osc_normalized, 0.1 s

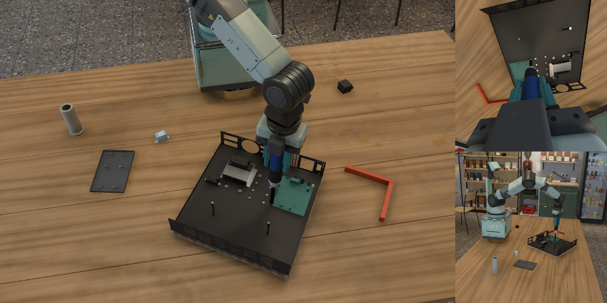R 518 16 196, -2 -1 -100, -53 -85 2, 33. Camera 1050 -164 892, -64 8 -76, 15 99 -2

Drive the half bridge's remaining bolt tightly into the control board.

[-0.004, -0.003, 0.000, 0.000, 0.000, 0.000, 0.99]
